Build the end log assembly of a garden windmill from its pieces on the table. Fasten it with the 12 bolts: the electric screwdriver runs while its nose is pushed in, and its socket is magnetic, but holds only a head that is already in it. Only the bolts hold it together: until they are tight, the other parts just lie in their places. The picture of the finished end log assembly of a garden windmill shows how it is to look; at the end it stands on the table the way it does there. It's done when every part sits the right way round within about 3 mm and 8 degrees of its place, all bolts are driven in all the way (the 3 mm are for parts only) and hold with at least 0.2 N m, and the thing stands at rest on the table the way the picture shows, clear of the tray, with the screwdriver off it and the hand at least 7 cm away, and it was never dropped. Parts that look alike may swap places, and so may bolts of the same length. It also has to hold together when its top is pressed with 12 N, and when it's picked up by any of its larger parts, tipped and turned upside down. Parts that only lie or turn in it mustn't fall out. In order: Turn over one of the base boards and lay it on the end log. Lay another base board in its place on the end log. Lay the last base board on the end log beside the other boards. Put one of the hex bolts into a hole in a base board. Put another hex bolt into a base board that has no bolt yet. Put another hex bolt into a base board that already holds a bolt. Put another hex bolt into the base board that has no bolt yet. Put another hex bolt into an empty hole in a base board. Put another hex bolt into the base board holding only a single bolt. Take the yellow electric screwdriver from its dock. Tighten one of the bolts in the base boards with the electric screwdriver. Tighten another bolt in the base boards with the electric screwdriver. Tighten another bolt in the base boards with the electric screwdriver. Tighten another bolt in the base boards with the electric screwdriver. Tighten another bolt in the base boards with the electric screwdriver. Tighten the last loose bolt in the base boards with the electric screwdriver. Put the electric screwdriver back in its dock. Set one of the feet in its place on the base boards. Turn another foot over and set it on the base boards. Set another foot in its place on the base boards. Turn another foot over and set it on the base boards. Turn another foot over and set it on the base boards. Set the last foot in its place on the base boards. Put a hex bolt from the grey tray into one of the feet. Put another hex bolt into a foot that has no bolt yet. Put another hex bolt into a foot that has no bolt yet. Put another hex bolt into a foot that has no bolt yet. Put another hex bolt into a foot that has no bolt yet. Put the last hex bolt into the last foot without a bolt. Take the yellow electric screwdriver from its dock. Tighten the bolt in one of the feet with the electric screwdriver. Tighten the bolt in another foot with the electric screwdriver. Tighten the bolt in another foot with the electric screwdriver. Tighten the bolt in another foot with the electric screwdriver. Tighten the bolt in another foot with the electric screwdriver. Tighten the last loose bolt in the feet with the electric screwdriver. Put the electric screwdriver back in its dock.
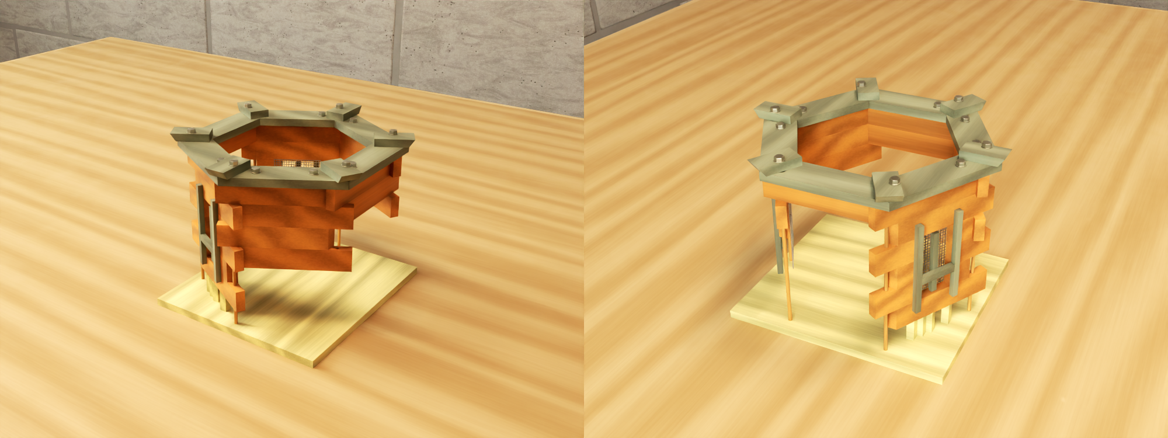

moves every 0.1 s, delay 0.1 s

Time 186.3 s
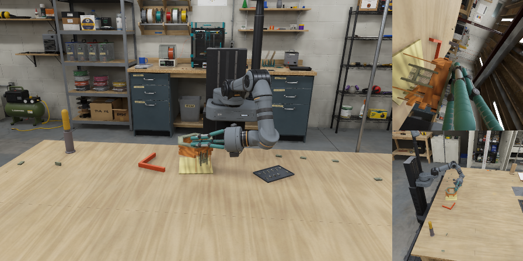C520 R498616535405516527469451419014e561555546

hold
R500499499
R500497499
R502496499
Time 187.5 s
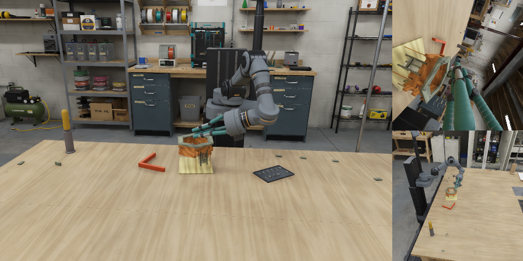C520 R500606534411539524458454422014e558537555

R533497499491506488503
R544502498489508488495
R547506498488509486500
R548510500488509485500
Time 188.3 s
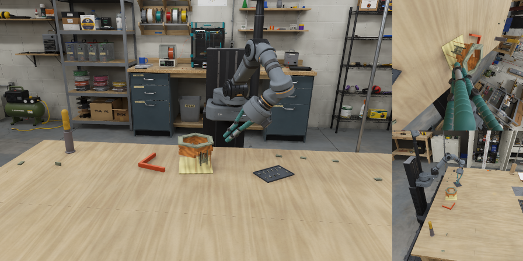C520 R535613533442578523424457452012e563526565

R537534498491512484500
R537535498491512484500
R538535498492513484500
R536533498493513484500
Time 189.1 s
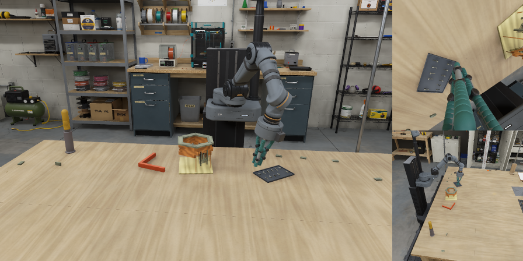C520 R565639531485598516402486489012e564529563

R506511500499503496500
R502506500
hold
hold
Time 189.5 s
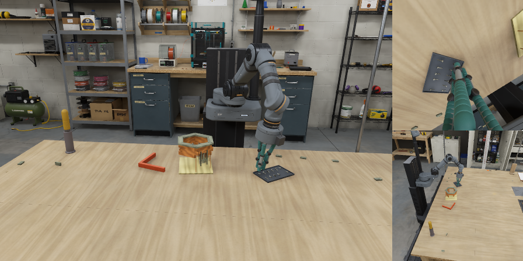C520 R568643531490598515401491493012e563530561

hold
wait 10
R503501502
R505502505
R507503506
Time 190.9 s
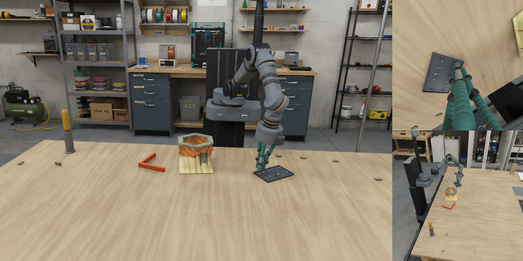C520 R568643531490598515401491493012e564530561

R507504505
R506505504
R504505503
R503504502
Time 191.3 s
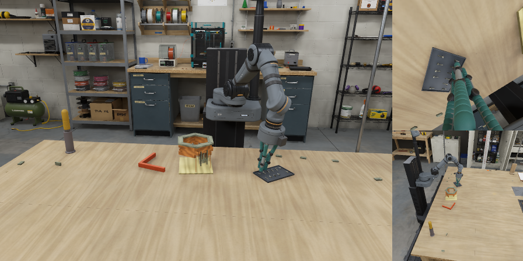C520 R571645533490598515401491493012e566530562

R502503501
hold
hold
hold
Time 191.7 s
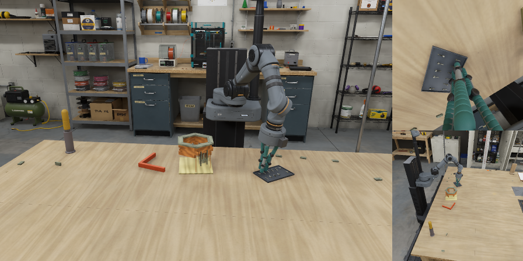C520 R572646534490598515401491493012e567531562

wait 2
R499501500
R499502500
R500503501
R500503501
R500502500
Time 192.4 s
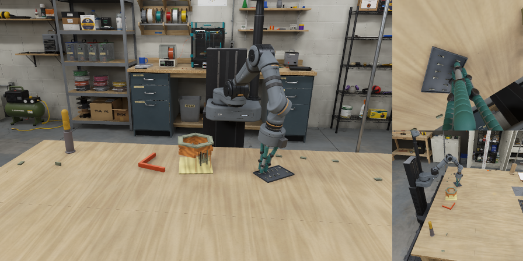C520 R571647534490598515401491493012e566531561

R500502500
R500502500
R500502501
R500502500
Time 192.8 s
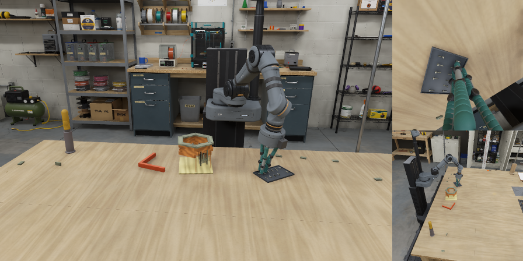C520 R571648534490598515401491493012e567532561

R500502500
R500500500
hold
hold
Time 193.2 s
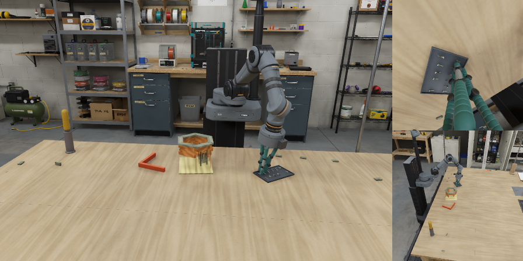C520 R571648534490598515401491493012e567532561

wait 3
R500500500500500500497
hold
hold
R500500500500500500497
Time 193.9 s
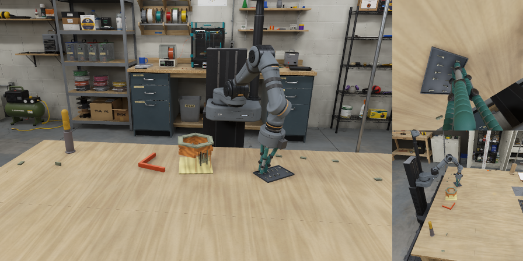C520 R571648534490598515401491493009e567532561

hold
hold
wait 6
R500499500
R500498499
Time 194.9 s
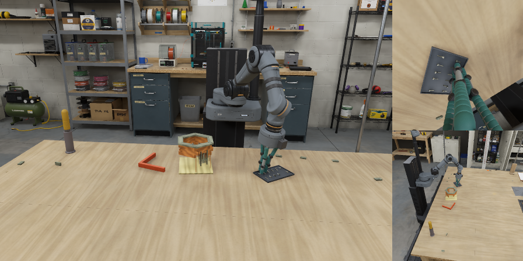C520 R571648534490598515401491493008e567532561

R500496499
R500494500
R493488500501497503500
R483479500503494509500
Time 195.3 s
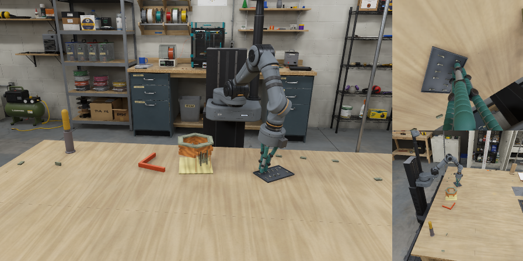C520 R571647534490598515401491493008e566531562

R474473500505492513500
R470470500507490516500
R467469500508489518500
R467469499509489519500
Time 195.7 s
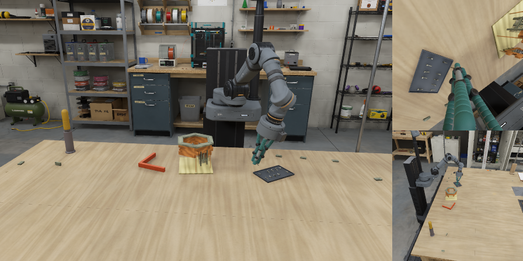C520 R561636534472594519405476480008e567529563

R467469499509490518500
R467469499510490518500
R467469499511490518500
R468470499511490519500
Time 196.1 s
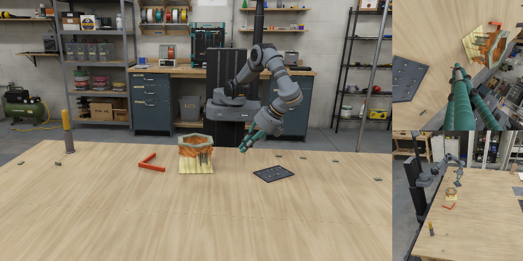C520 R547622534447581525418458461008e569531563

R468471500511491519500
R468471500512491518500
R465475500512492518500
R463480500513493518500
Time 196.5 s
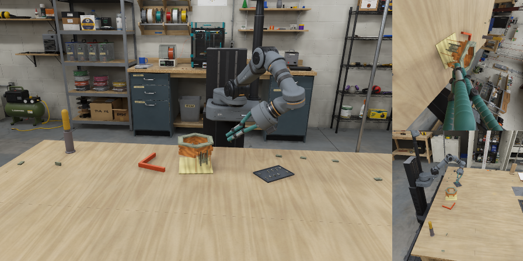C520 R533609534425560527437447443008e571534561

R461484501513493518500
R461487501513494517500
R465489501512495515500
R471492500510496513500
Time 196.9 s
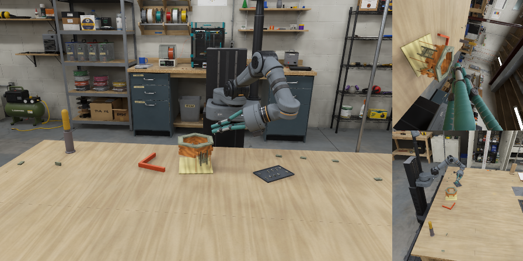C520 R517602534410535528457446428008e569538557

R479494499507497510500
R486495500505499507500
R492497500503499504500
R496499500
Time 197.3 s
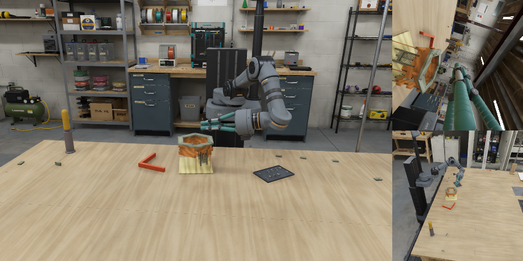C520 R507599534405518527467450420008e566542553

R499500500500500501500
hold
hold
hold
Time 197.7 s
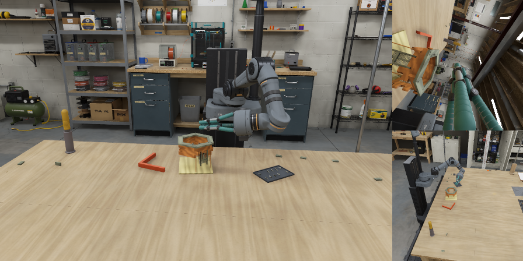C520 R506598534405516527469450419008e566543553

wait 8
R500501500
R500505500501500501500
R500509500501500503500
R500512500501500503500
R499512500501500503500
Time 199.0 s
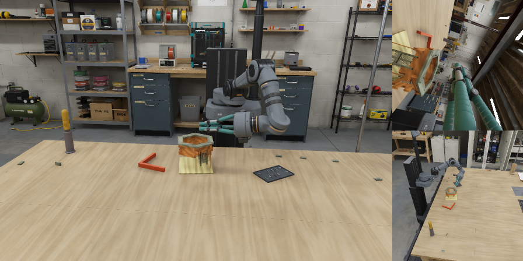C520 R506600535405514527470450419008e566546551

R499512501501500503500
R499513501501500503500
R500512500500499503500
R500511499500499503500
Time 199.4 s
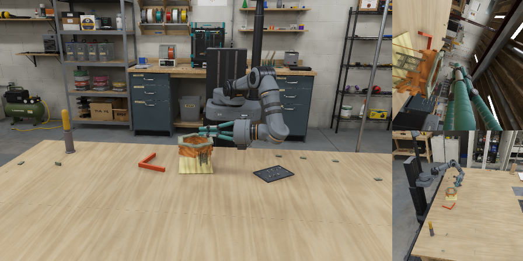C520 R506606535404508528472450418008e567553549

R500511500
R500512501
R500511501
R500509500501500500500
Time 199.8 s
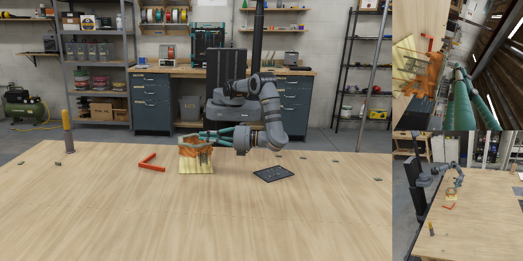C520 R506611535404506527474449418008e568558547

R499506499
R499504500
hold
hold
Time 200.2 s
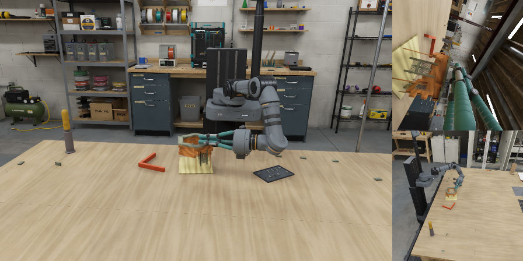C520 R505614535404505527474450417008e568561546

hold
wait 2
R500501499
hold
R500502499
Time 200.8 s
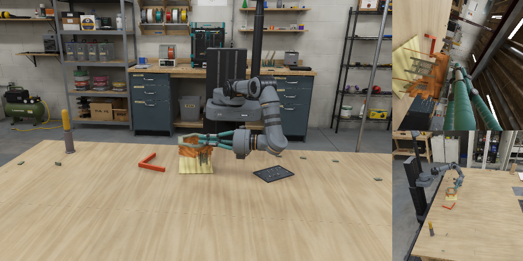C520 R506614535404505527474450417008e568561546

hold
R500501500
R499501500
hold
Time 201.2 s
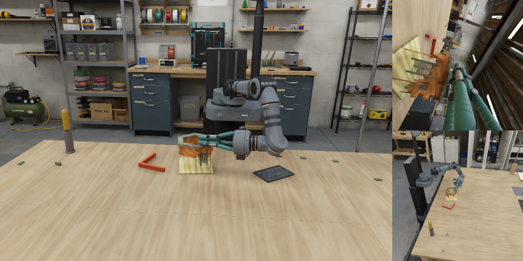C520 R506615535404505527474450417008e568562546

R500502500
hold
R500502500
R500503500
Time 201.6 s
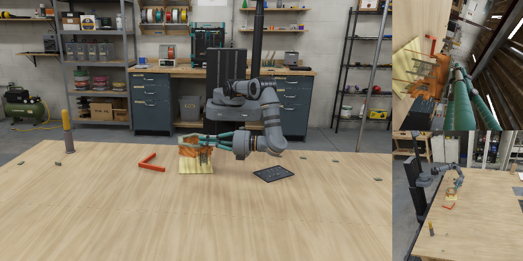C520 R505615535404505527474450418008e568562546

hold
R500504500
hold
R500500499
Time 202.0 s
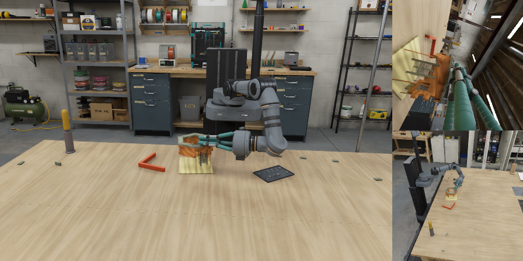C520 R505615535404505527475449418008e568563546

R500500499500500499500
hold
hold
hold
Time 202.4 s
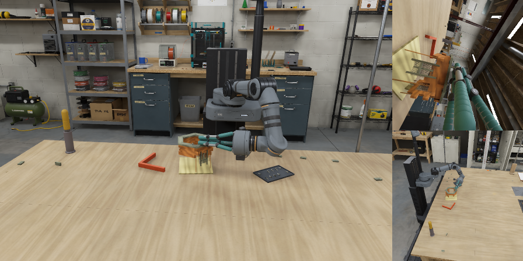C520 R505615535404505527474449418008e568562546

hold
hold
hold
hold
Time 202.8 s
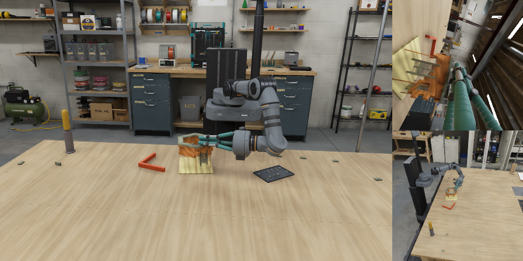C520 R505615535404505527474450418008e568562546

hold
hold
R500499500
R500499501500501500500
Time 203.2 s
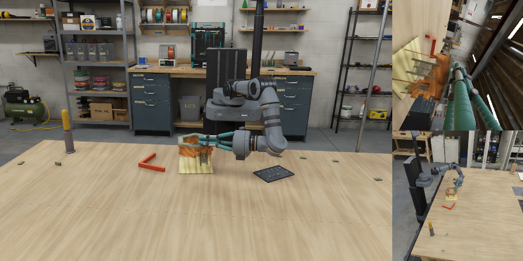C520 R505615535404505527474450418008e568562546

R500499501
hold
R500500500
R500501500
R501502500
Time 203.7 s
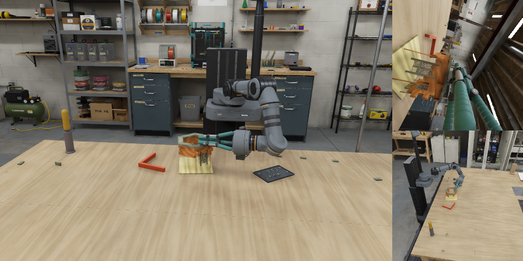C520 R505615535404505528474450418008e568562546

R501502500
hold
R500502499
hold
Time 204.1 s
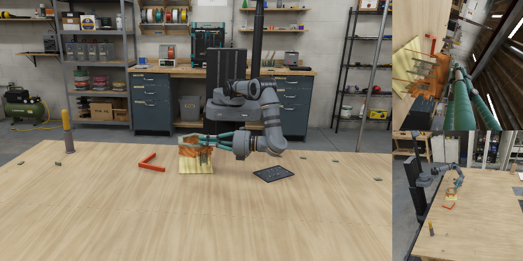C520 R505615535404505528474449418008e568562546

R500503500
hold
R500500499500500500500
R500500500500500499500
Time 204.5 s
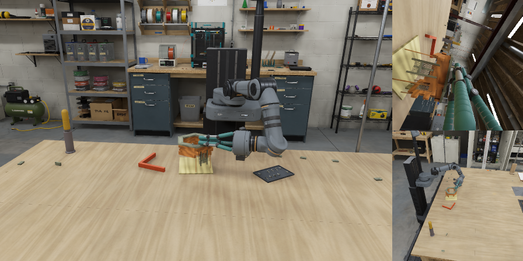C520 R505615535404504527474449418008e568563546

R500501500
hold
hold
hold
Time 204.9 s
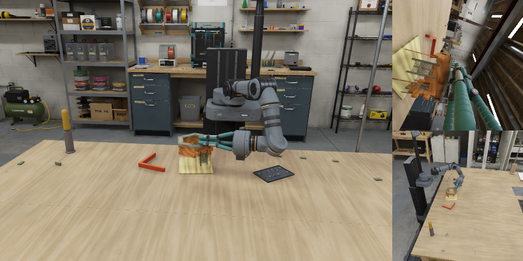C520 R505615535404505527474449418008e568562546

hold
hold
hold
hold
hold
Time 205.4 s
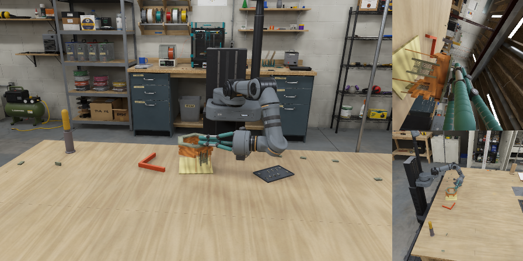C520 R505615535404505527474449418008e568562546

R500499500
R500498500
hold
R500499499
hold
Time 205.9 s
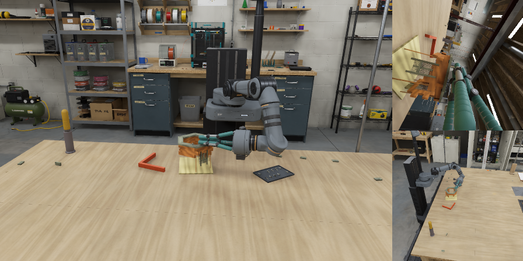C520 R506615535404505527474449418008e568562546

R500501500
hold
R500501500
R500501499
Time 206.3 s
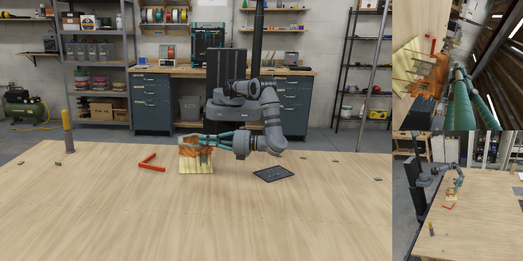C520 R506615535404505528474449418008e568562546

hold
R500501500
R500502500
hold
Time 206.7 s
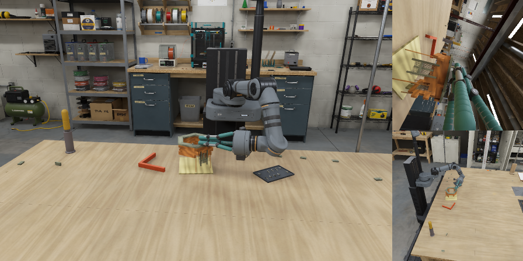C520 R506615534404505527474449418008e568562546

R500502500
R500503500
R500504500
R500505500
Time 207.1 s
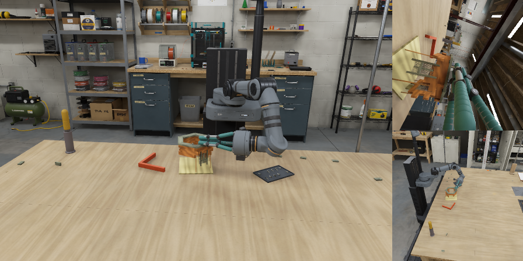C520 R506615534404505527474449418008e568563546

R500501500
hold
hold
hold
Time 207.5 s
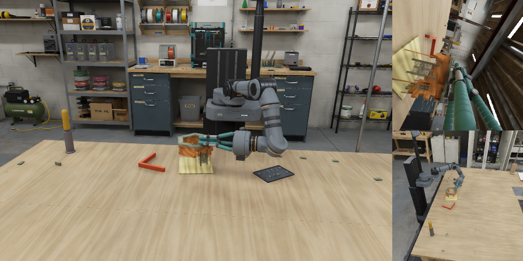C520 R506615535404505527474449418008e568563546

hold
hold
hold
hold
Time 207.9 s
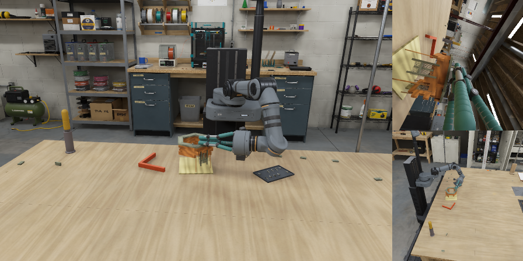C520 R506615535404505527474449418008e568563546

hold
hold
R500500500
R500499500
R500498501500499499500
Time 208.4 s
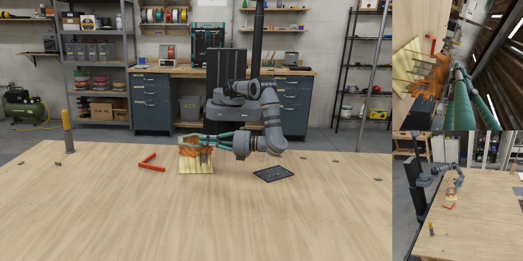C520 R506615535404505527474449418008e568562546

hold
R499499501500500500500
hold
R500501500
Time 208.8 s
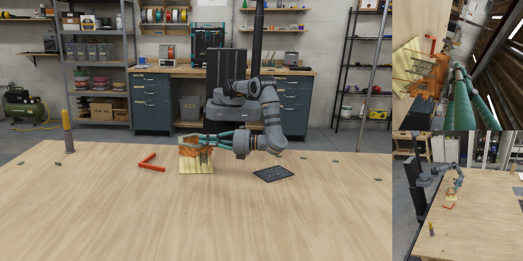C520 R505614535404506527474450418008e568561546

R500502500
hold
R500501500
R500501500
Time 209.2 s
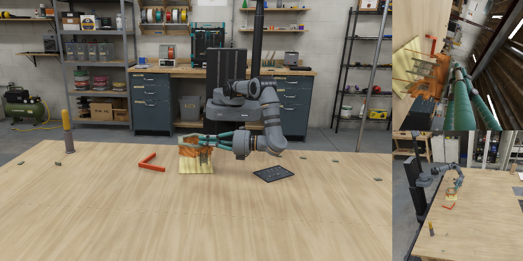C520 R505615535404506527474450418008e568562546

hold
R500501500
R500501500
R500502500
R500502499
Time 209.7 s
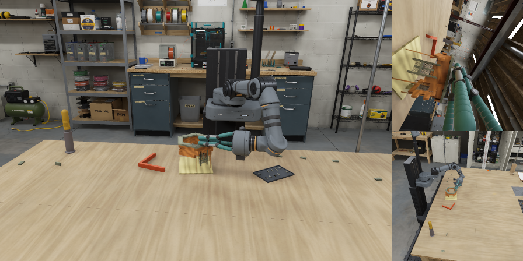C520 R505615535404506527474450418008e568562546

R500502500
hold
hold
hold
